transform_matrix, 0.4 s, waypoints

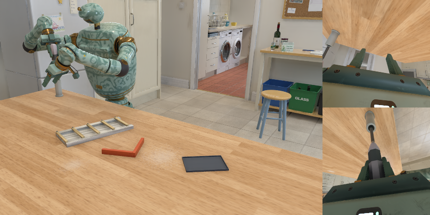R 455 -39 1017, 14 50 -85, -96 27 0, 33. L 667 206 930, 15 -65 -75, 97 23 0, 60. Base. Camera 1462 1441 1286, -77 -54 -33, -58 82 1
right matrix: -0.228 -0.964 0.139 0.455 -0.823 0.267 0.502 -0.039 -0.521 0.000 -0.854 1.017; gripper: 0.033
left matrix: -0.171 0.974 0.148 0.667 0.725 0.226 -0.650 0.206 -0.667 -0.003 -0.745 0.930; gripper: 0.060
base: 0.000 0.000 0.000

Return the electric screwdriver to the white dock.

right matrix: -0.226 -0.964 0.137 0.455 -0.823 0.264 0.502 -0.038 -0.521 0.001 -0.854 0.973; gripper: 0.023
left matrix: -0.169 0.974 0.147 0.667 0.725 0.224 -0.651 0.206 -0.667 -0.003 -0.745 0.930
